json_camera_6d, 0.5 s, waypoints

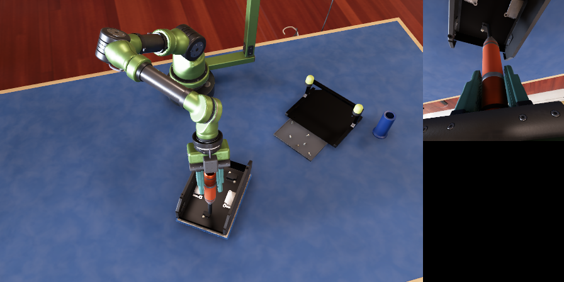R -3 112 1021, 4 82 57, 99 -11 9, 35. Camera 1086, 0 -57 -82
{"arm": {"position": [-0.003, 0.112, 1.021], "rotation": [-0.139, -0.561, 0.816, 0.989, -0.113, 0.090], "gripper": 0.035}}

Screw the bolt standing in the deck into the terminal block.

{"arm": {"position": [-0.004, 0.114, 1.023], "rotation": [-0.139, -0.560, 0.817, 0.990, -0.111, 0.092], "gripper": 0.000}}
